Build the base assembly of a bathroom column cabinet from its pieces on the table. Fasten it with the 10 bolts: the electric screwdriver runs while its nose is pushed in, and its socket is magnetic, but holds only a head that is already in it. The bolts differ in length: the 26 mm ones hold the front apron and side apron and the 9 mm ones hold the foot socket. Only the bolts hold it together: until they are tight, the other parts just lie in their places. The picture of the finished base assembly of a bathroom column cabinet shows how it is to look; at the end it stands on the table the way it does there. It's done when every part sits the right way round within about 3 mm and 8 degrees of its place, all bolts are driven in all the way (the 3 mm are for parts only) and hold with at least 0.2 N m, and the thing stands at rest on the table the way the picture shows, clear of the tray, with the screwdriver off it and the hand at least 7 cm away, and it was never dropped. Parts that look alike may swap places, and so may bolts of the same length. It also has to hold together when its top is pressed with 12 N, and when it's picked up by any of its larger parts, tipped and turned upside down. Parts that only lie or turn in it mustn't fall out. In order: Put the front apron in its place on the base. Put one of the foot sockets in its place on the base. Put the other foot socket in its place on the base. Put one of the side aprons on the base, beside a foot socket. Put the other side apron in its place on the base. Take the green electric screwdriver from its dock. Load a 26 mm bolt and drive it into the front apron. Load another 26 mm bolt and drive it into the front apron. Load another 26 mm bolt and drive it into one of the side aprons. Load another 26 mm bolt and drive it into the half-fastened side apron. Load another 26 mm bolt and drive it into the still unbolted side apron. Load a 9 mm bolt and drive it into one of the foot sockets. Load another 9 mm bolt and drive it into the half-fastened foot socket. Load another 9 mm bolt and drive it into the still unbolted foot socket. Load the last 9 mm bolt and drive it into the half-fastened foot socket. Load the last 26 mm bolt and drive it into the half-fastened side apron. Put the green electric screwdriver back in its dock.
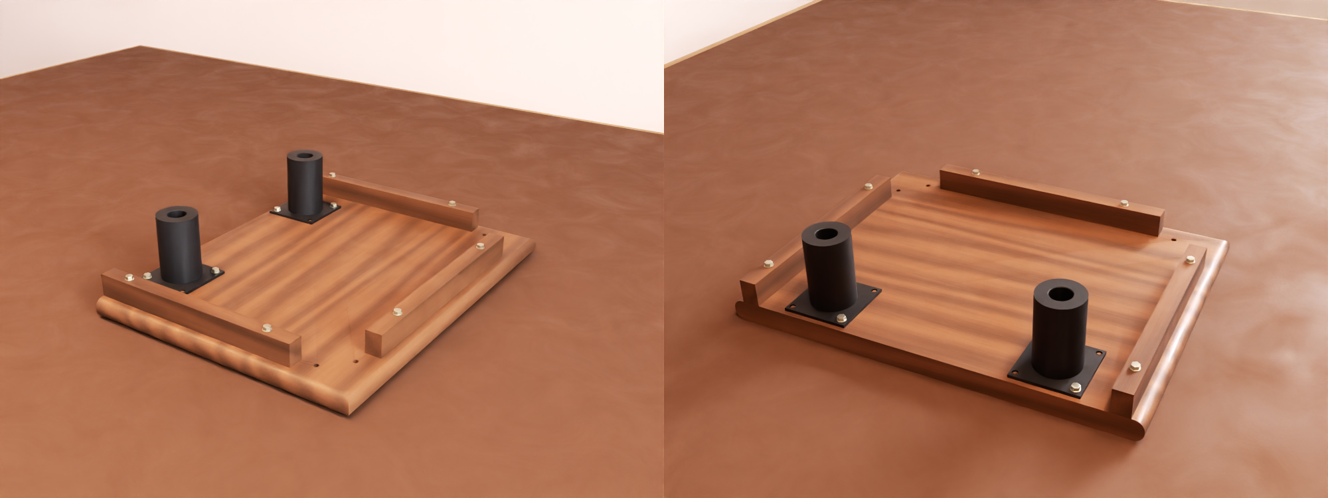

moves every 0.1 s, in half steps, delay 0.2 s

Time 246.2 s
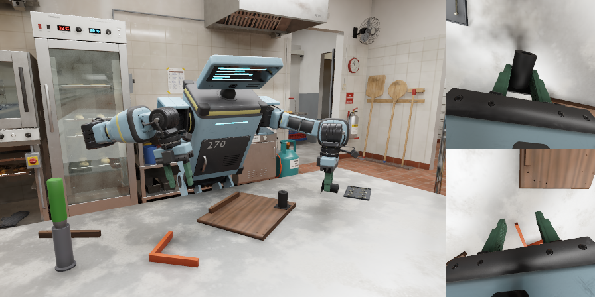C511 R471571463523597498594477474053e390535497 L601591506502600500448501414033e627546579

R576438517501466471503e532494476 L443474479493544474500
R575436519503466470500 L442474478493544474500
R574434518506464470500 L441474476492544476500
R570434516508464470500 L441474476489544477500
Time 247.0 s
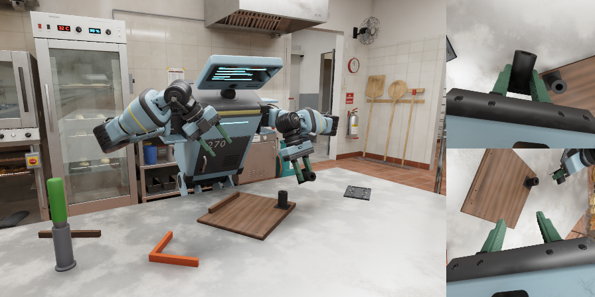C511 R503543470558578524576438518056e407535486 L576578497530592476410519461033e617536563

R535498515502492492500 L433474474479544483500
R519506511500496496497e508500497 L431472473477544484500
R510508507 L433472474475546488500
L434472472476546490500
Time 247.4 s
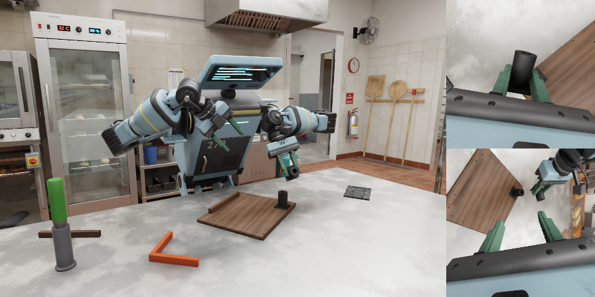C511 R512540473561572532568431525061e416537482 L562572491529582451404527489033e612533559

L434472472474546494500
L431470473472546498500
L429472477474544498500
L427472480473544500500
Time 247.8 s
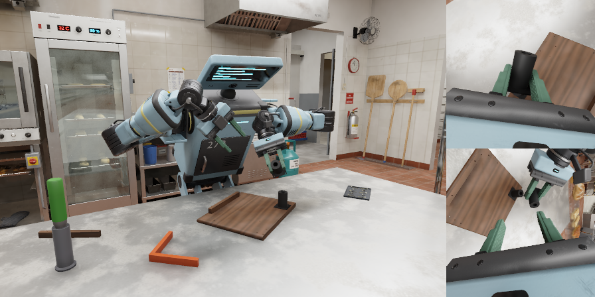C511 R513540474562572532568431525058e416537482 L547566485513569429408535516033e610531556

L429472481473544500500
L439476484475540501500
L449480486479532501500
L465484490487524500500
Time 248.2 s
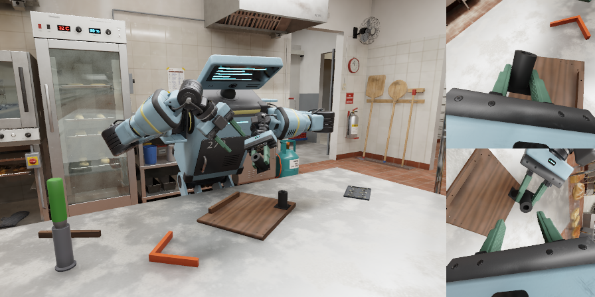C511 R513540474562572532568431525058e416537482 L532560480488554416417541538033e610532556

L478490494493514501500
L492496498497506501500
hold
hold
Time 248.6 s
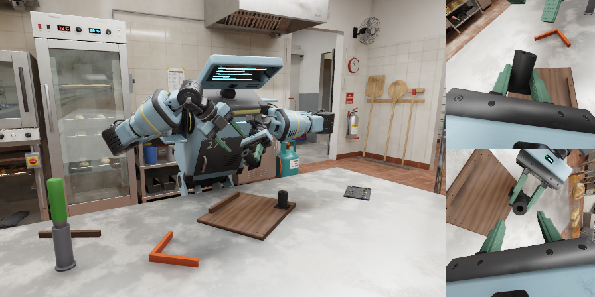C511 R513540474562572532568431525058e416537482 L525557479475546415423544547033e610533556

L500500500
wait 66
R499502502
R503506504
R506510505
R513518509
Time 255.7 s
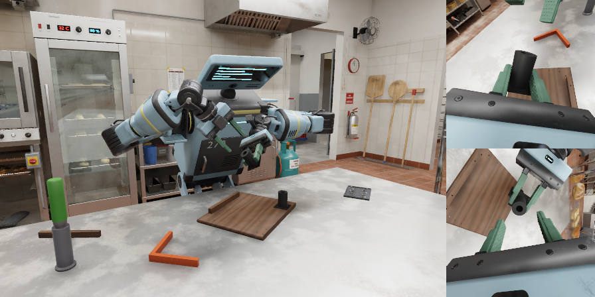C511 R513541474562572532568431525058e416537482 L525557479474546415424544547033e610533556

R519524511
R523530516
R525532517
R523530516
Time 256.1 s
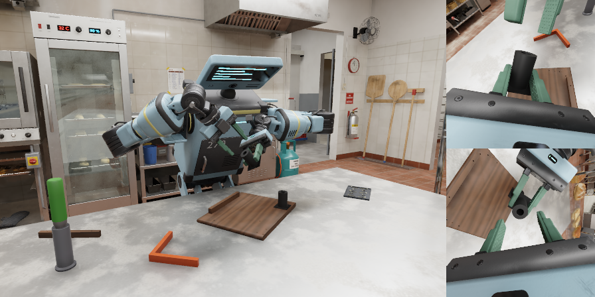C511 R516544476562572532568431525058e417539482 L525557479474546415424544547033e610533556

R520528514
R517522511
R514518507
R511512505
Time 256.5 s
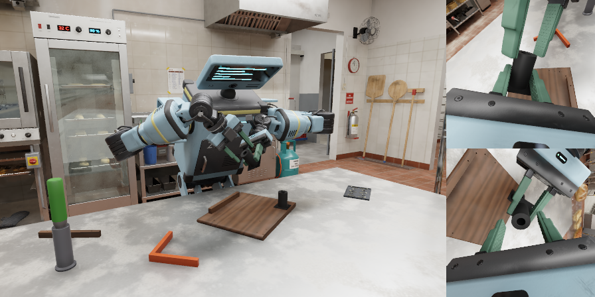C511 R521551479562572532568431525058e419542482 L525557479474546415424544547033e610533556

R507508504
hold
hold
R500500500500498500460
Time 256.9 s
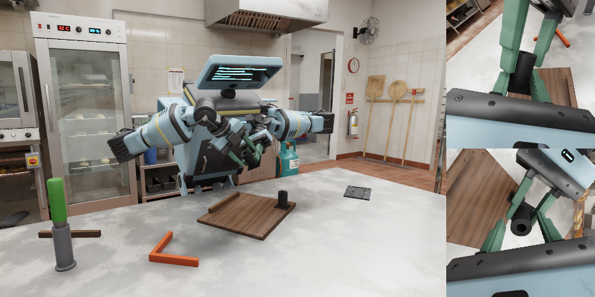C511 R523554480562572532568431525058e420543481 L525557479474546415424544547033e610533556

R500500500500498500460
R500500500500500500460
R500500500500500500463
hold
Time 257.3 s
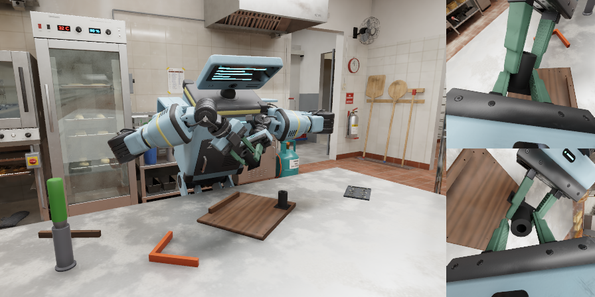C511 R523554480561572533567431526037e421544481 L525557479474546415424544547033e610533556

hold
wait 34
L500498500498500499515
L500498500498500499514
L500500500
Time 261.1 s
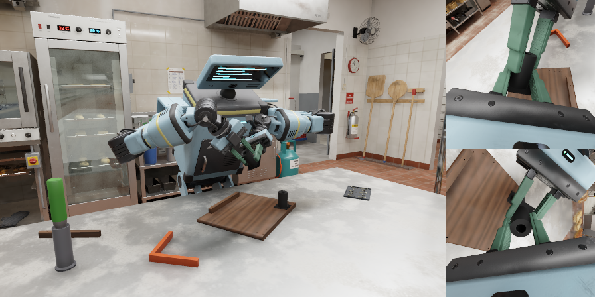C511 R523554480562572533567431526033e421544481 L525557479474546415424544547033e610533556

hold
L500502500500500500511
hold
L500500500
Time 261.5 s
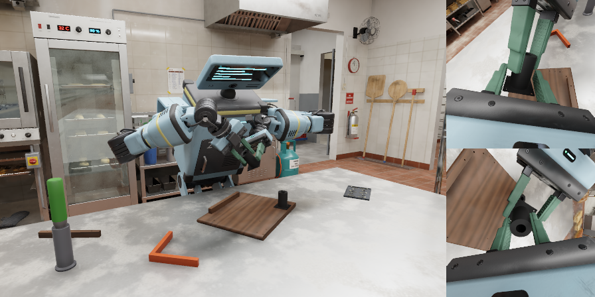C511 R523554480561572533568431526033e421544481 L525557479475545415424545547049e610533556

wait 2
L503498504
L504494511
L507488521
L510482534
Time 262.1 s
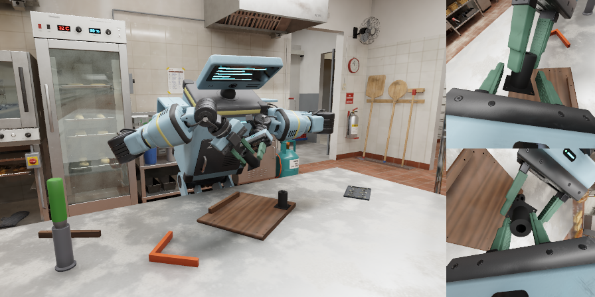C511 R523554480561572533567431526033e421544481 L525557479475546415424545547058e610533556

R498498499 L511478541
R495494496 L512476544
R493496488498502504500 L509480536
R494500481497502512500 L508486524
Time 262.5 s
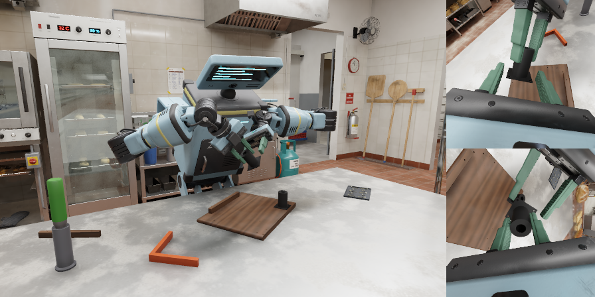C511 R523554480561572533567431526033e421544481 L527553487475545415424545547058e613531559

R502510472492504521500 L505492512
R510522465489506528500e541470484
R518536458485508535500
R524548451480510541500
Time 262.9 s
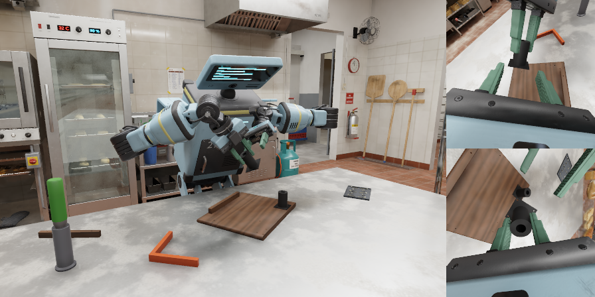C511 R523555475554579528575440527033e423541480 L529550491475545415424545547058e616528562

R529554450478510545500
R529554450480510546500
R526548455482510542500
R522540460482508538500
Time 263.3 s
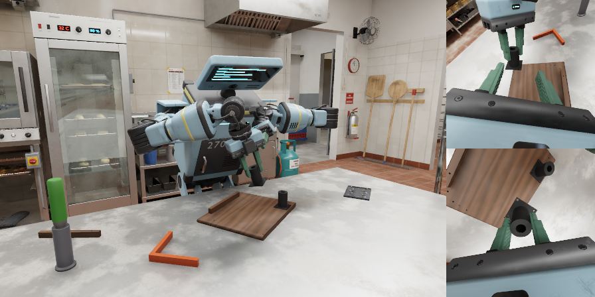C511 R528565465527595514591470527033e439535477 L529550491475545415424545547058e616528562

R515530469486506529500
R511518478490504520500
R505510489495502511500
R502504496
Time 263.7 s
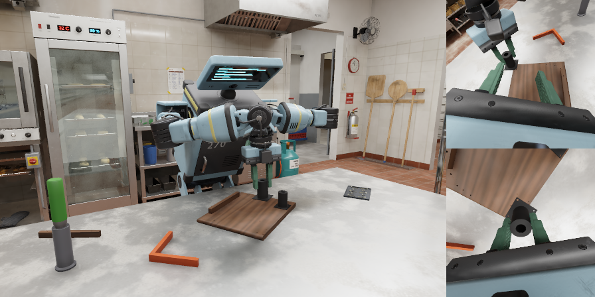C511 R532573457503600502597497524033e456532477 L529550491475546415424545547058e616528562

hold
hold
hold
hold
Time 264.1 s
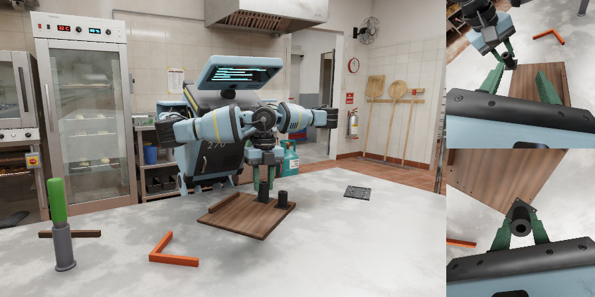C511 R533574456500600500597500523033e460531478 L529550491475545415424545547058e616528562

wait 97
R500502500
R501510498
R501520498
R500532500
R499542502e497514501
R500550500
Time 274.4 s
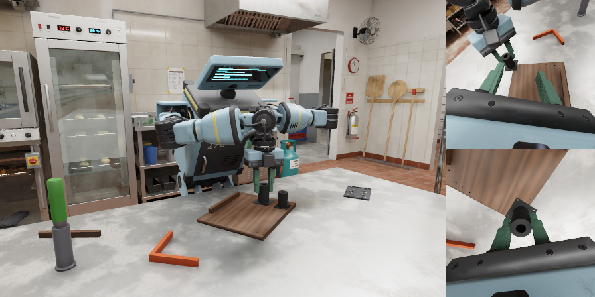C511 R533576456500600500597500523033e460532478 L529550491475545415424545547058e616528562

R501550498
R500546500499500502500
R499534502
R500526500
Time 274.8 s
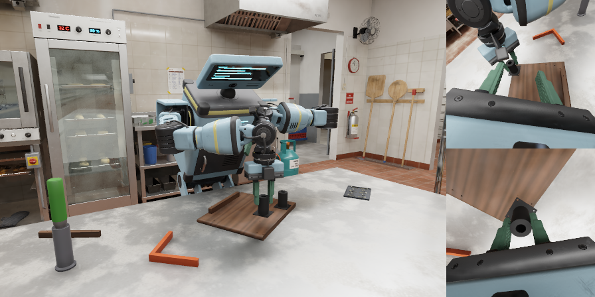C511 R533587456500600500597500523033e459537478 L529550491475546415424545547058e616528562

R500520500
R500514500
R500508500
hold
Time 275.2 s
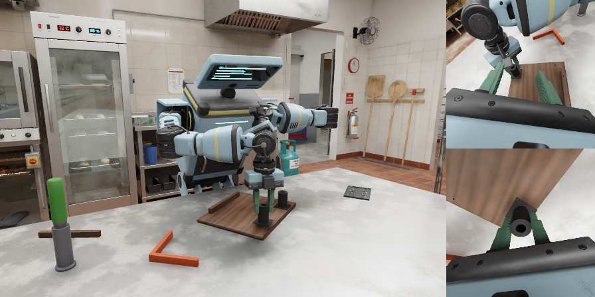C511 R533593456499600500597501523033e460540479 L529550491475546415424545547058e616528562

hold
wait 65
R500502500
R499504502
R499506502
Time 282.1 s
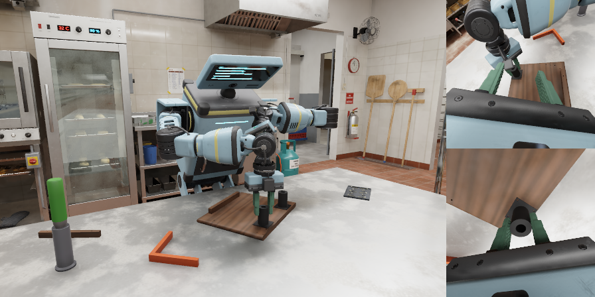C511 R533594456499600500597501523033e460540479 L529550491475545415424545547058e616528562

R500506500
R500506500
R502506501
R502508501
